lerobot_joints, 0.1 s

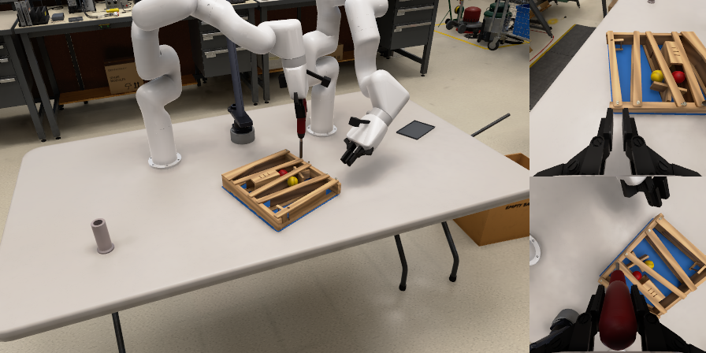R joints 40 3 20 112 -2 56 1, 329 119 247, 8 13 -99, 86 -51 0, 34. L joints -19 5 13 142 74 53 -137, 483 224 119, 23 -76 -60, -95 -30 1, 12. Camera 1566 -414 833, -81 26 -53, 33 94 -4
{"right_j1.pos": 39.6, "right_j2.pos": 3.5, "right_j3.pos": 19.9, "right_j4.pos": 112.3, "right_j5.pos": -1.7, "right_j6.pos": 56.0, "right_j7.pos": 1.3, "right_grip.pos": 39, "left_j1.pos": -18.6, "left_j2.pos": 4.6, "left_j3.pos": 12.6, "left_j4.pos": 142.1, "left_j5.pos": 74.4, "left_j6.pos": 53.2, "left_j7.pos": -137.0, "left_grip.pos": 14}

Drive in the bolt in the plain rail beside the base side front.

{"right_j1.pos": 39.6, "right_j2.pos": 3.8, "right_j3.pos": 19.9, "right_j4.pos": 112.4, "right_j5.pos": -1.8, "right_j6.pos": 56.0, "right_j7.pos": 1.4, "right_grip.pos": 0, "left_j1.pos": -18.6, "left_j2.pos": 4.6, "left_j3.pos": 12.6, "left_j4.pos": 142.1, "left_j5.pos": 74.4, "left_j6.pos": 53.2, "left_j7.pos": -137.0, "left_grip.pos": 14}
